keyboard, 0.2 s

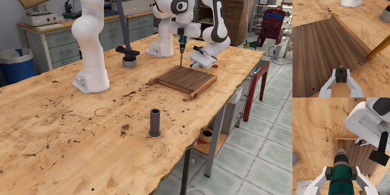R 229 360 1324, 0 100 0, 80 0 -59, 35. L 293 506 1276, -80 50 -34, -40 0 92, 2. Camera 560, 0 50 87, 100 0 0

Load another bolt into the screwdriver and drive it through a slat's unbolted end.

R> x35 L> f3
